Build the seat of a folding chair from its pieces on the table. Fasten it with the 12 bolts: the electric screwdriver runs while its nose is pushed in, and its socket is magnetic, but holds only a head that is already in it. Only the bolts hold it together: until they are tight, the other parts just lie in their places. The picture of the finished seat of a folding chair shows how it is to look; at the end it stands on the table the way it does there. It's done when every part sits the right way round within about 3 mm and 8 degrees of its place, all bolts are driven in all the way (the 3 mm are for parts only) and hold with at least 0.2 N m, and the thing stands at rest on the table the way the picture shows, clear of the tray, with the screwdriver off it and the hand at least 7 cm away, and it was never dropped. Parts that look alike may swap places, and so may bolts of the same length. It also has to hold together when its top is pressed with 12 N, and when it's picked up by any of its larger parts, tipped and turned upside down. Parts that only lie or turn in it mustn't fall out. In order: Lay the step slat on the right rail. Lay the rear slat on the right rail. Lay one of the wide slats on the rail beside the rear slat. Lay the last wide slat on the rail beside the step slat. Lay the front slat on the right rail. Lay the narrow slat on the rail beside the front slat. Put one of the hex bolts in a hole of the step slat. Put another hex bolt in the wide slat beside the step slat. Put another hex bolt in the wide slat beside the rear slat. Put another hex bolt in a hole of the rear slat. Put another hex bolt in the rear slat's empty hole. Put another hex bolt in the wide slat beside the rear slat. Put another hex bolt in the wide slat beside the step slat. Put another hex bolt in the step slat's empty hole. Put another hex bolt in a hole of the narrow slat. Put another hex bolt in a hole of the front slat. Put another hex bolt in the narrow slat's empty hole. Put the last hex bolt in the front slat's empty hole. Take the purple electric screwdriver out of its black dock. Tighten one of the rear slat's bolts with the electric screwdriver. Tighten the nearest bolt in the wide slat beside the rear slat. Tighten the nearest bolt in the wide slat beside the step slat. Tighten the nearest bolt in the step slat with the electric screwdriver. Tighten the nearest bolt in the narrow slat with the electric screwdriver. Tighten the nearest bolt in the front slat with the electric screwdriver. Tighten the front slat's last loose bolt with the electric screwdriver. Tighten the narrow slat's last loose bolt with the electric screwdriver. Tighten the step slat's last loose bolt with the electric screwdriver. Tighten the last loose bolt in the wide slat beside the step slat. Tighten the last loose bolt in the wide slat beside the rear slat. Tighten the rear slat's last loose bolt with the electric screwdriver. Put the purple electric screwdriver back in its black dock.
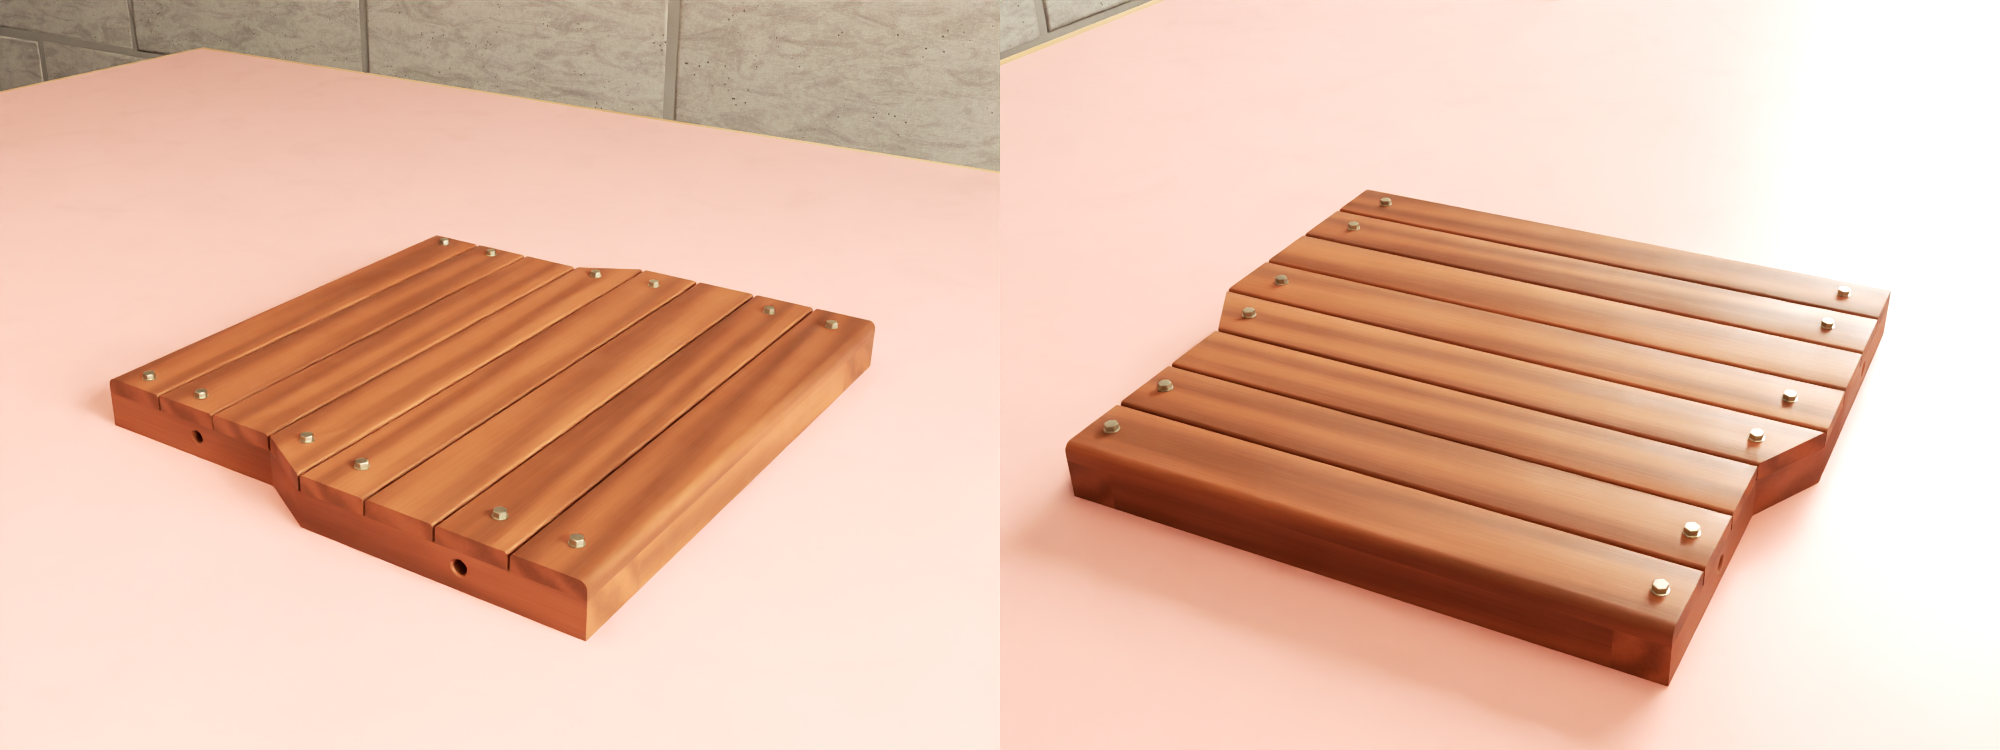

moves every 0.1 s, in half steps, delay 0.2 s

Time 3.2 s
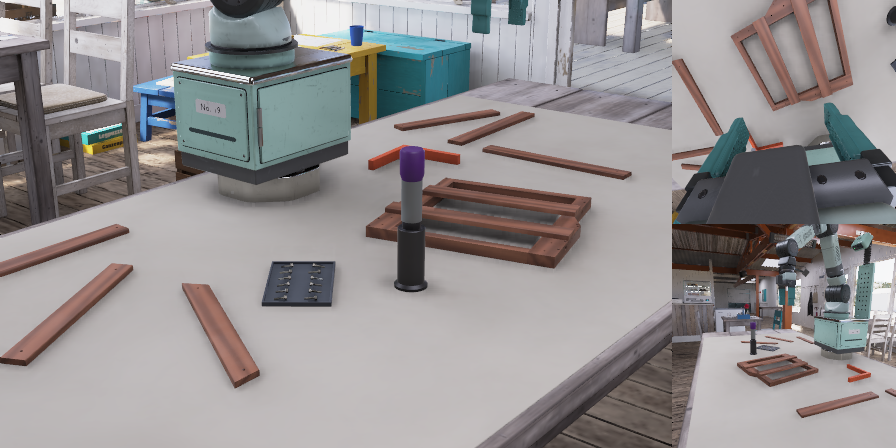C520 R566564658500600500433500425094e499464681

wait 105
R496498496
R487498491500502500460
R474502478500504500460
R459508463500506500460
R444516448500508500463
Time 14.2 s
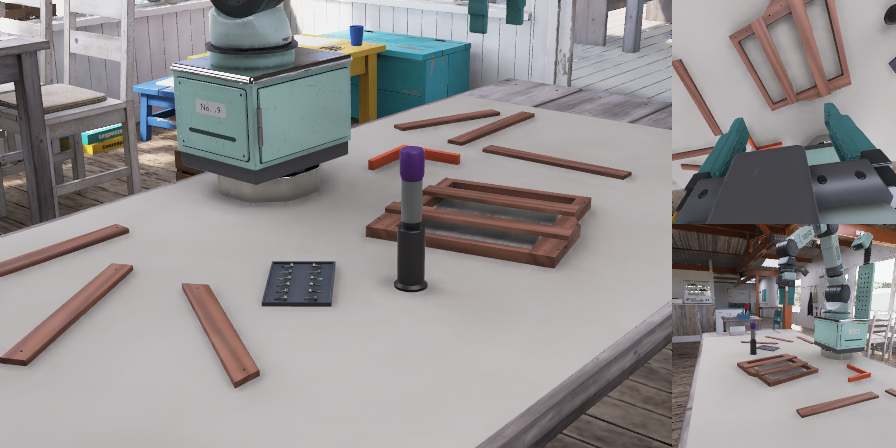C520 R564564658500600500433500426094e498464681

R429524439500508500500
R423532437500510500500
R421538440500510500500
R423542439500510500500
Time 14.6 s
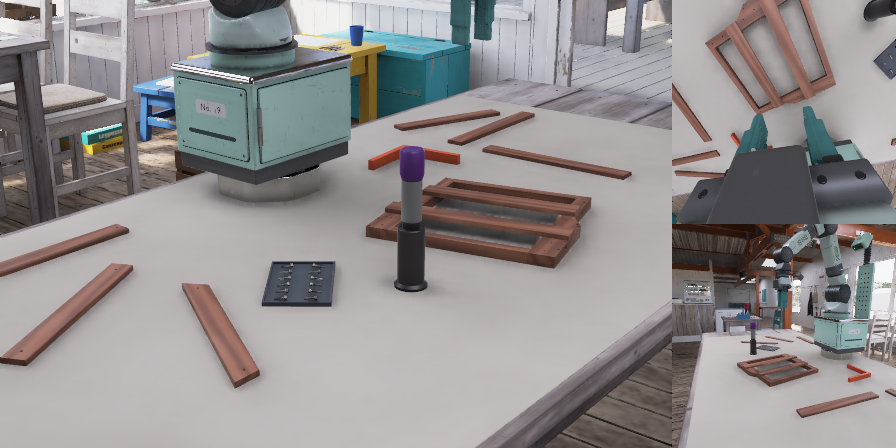C520 R551568646500600500429500430046e494463679

R426544443500510500500
R426546443500512500500
R426548443498512500500
R426550441498510502500
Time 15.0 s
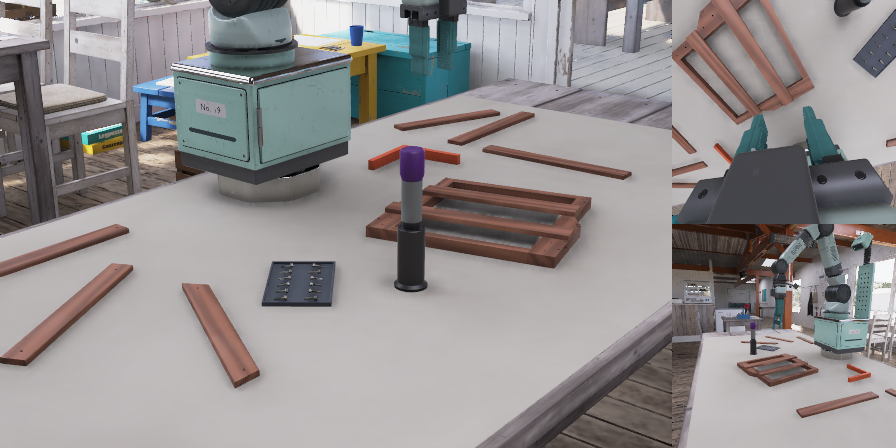C520 R535578633501600501423501436046e491463674

R428550441500510502500
R430550441500510500500
R426552441500512500500
R428548443500510500500
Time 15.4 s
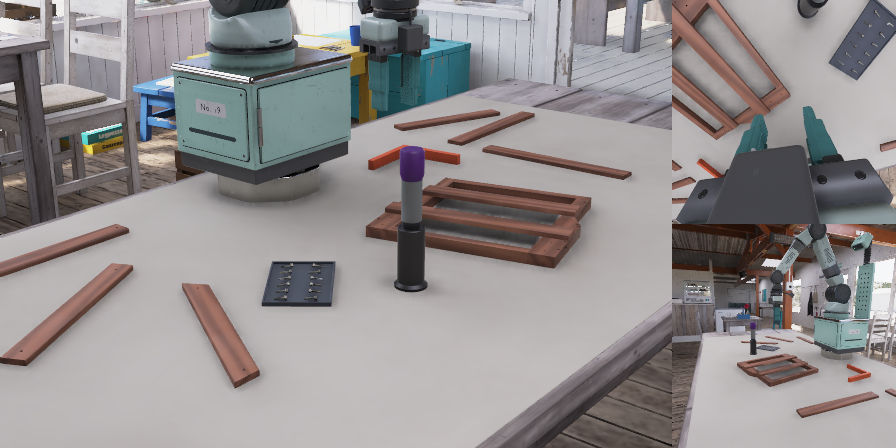C520 R521587622500600500419500441046e491466664

R428548441498510500500
R428548441498510500500
R428550441500510500500
R427550439500510500500
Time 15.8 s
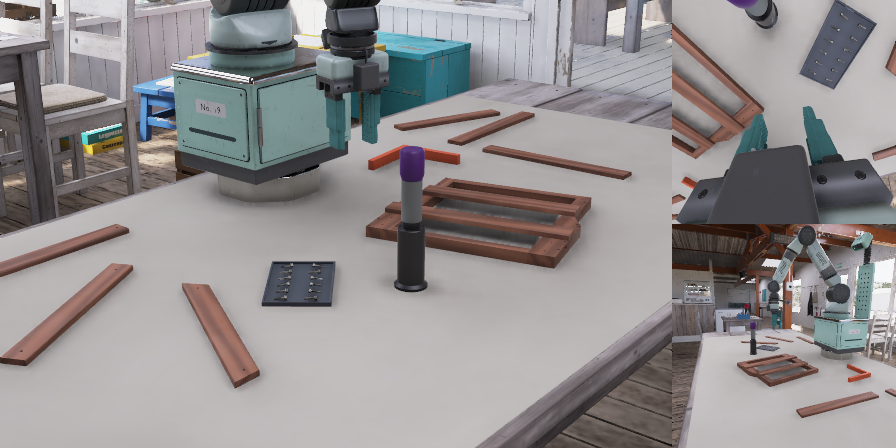C520 R506598609500600500415500448046e489471651

R429550439498510500500
R428550441498510500500
R428548445500508500500
R426548443500508500500
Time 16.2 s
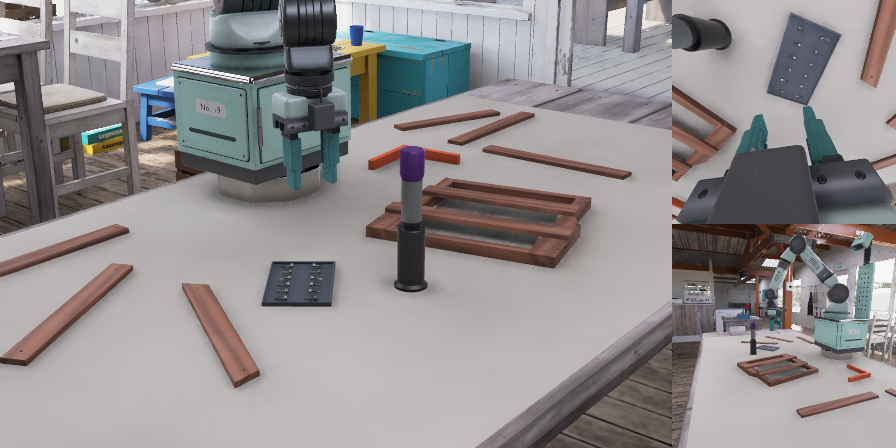C520 R489610595500600500411500455046e483479637

R428546445500508502500
R426544447498508502500
R422546450498508500500
R420546452500508500500
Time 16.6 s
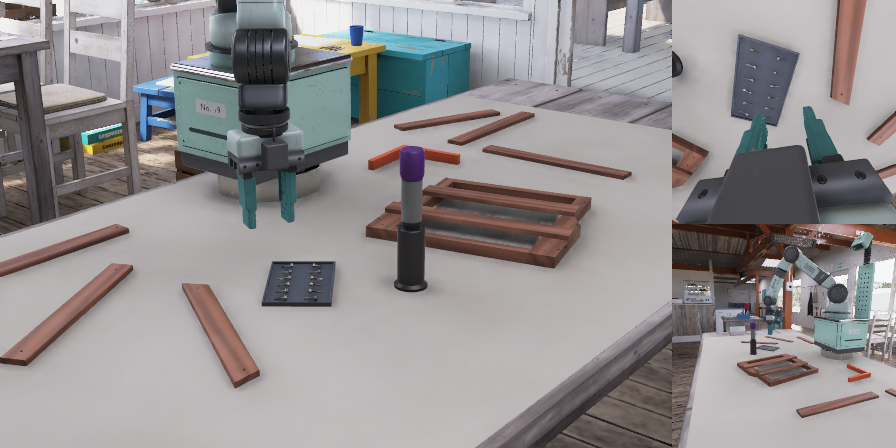C520 R473620583500600501408500460046e474489625

R426546453500506500500
R437544458498506500500
R456540469
R475530482
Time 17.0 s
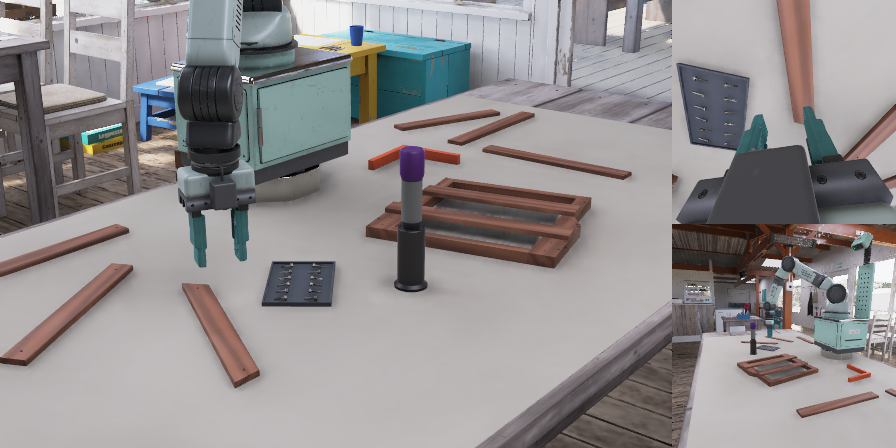C520 R459628574500600501406500465046e464500616

R489518491500502500500
hold
hold
R500500502
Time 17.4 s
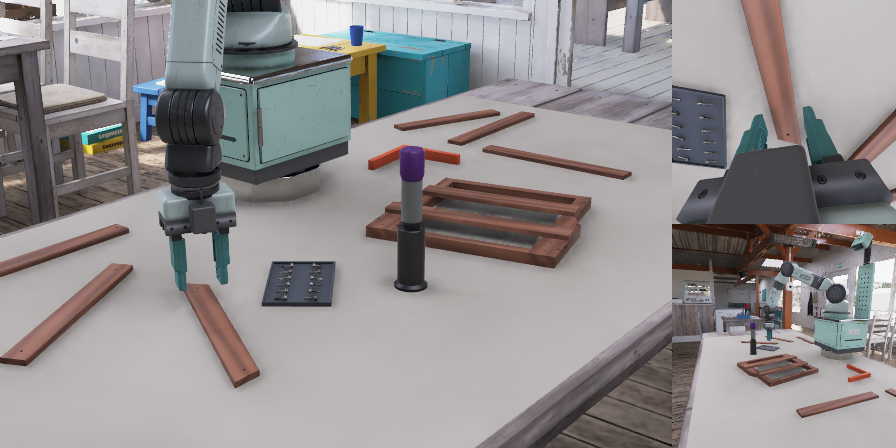C520 R452635569500600500406500467046e460508612

hold
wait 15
R500506498
R502518498
R504526500
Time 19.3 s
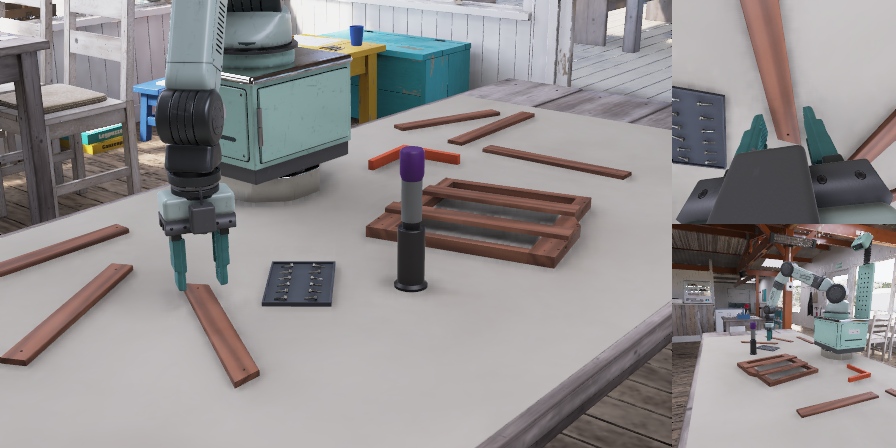C520 R452635569500600500406500467046e460508612

R504528498
R502522498
R500512500
R500504500
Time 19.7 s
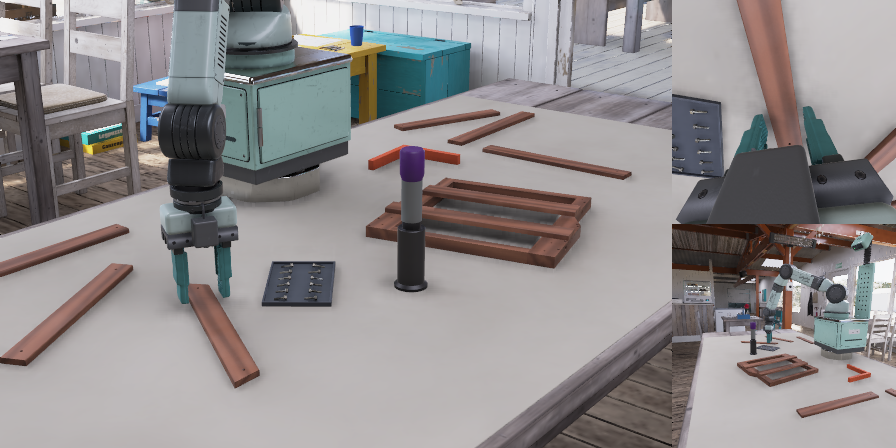C520 R453640569500600500406500467046e460511611

hold
R500502500
hold
hold
hold
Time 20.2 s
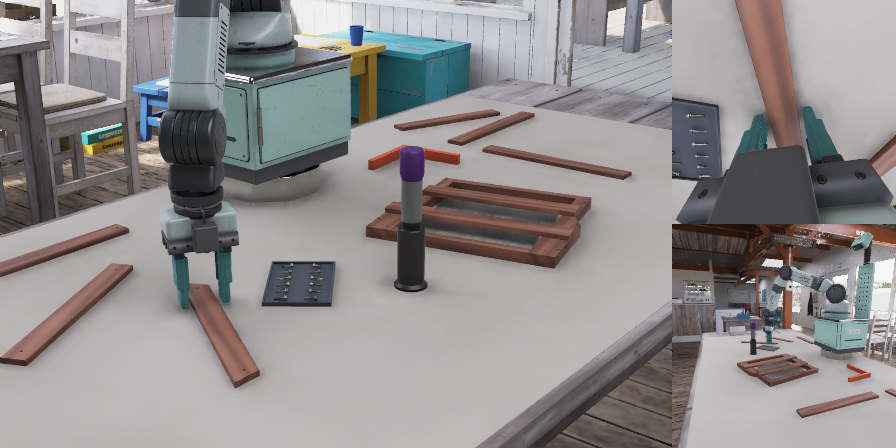C520 R453642569500600500406500467046e460513610

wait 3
R500500500500500500460
R500500500500500500460
R500500500500500500460
R500500500500500500490
R500500500500500500490
